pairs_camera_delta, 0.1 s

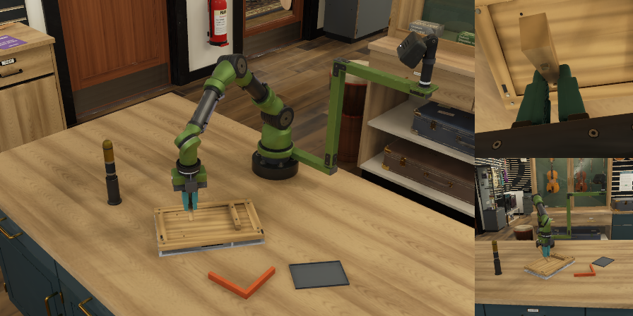R -139 137 1645, -2 83 56, 97 -12 20, 15. Camera 1051, 0 -87 -50

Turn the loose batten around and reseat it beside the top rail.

position x=-12 y=+0 z=-3 rotation rx=-9.4 ry=+1.5 rz=-1.6 grip=-14
